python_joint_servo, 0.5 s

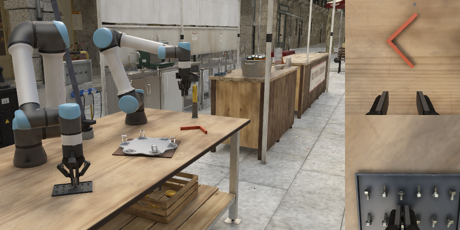R joints -33 7 137 145 91 13, 459 -526 33, 2 -3 -100, -72 -69 0, 3. L joints -23 -19 123 104 90 -23, 429 431 233, 1 0 -100, 0 -100 0, 39. Camera 1423 -1412 576, -49 84 -23, 86 50 -2
right.servo_j([-0.583, 0.119, 2.384, 2.536, 1.580, 0.227])
right.gripper.move(0.003)
left.servo_j([-0.404, -0.331, 2.139, 1.814, 1.569, -0.404])
left.gripper.move(0.039)

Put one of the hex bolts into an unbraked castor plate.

right.servo_j([-0.581, 0.072, 2.369, 2.472, 1.580, 0.229])
right.gripper.move(0.000)
